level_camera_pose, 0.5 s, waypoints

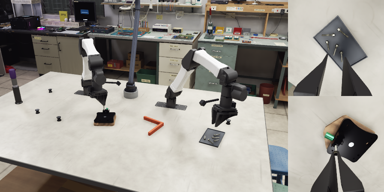R -237 688 1410, -6 99 -10, 62 -4 -79, 7. L 349 690 1177, -6 99 -14, -19 13 97, 34. Camera 777, 0 41 91, 100 1 0
R441672602494599490562496421007 L587672544494599486481513597034

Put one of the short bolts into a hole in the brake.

R441672602494599490562496422000 L597679549493600494461503592034
